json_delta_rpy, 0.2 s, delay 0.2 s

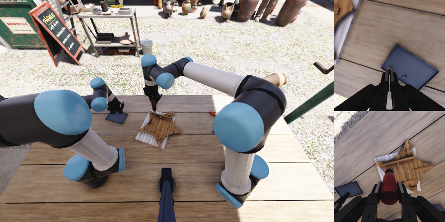R 471 83 211, -2 0 -100, -57 -82 1, 34. L 474 341 81, 1 -16 -99, -24 96 -16, 2. Camera -87 -1 855, 59 0 -81, -1 -100 0

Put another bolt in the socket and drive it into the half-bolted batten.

{"right": {"grip": 0.00}, "left": {"position": {"x": -10.9, "y": -22.8, "z": 3.6}, "rotation": {"roll": -3.5, "pitch": 1.8, "yaw": 7.1}, "grip": 0.00}}
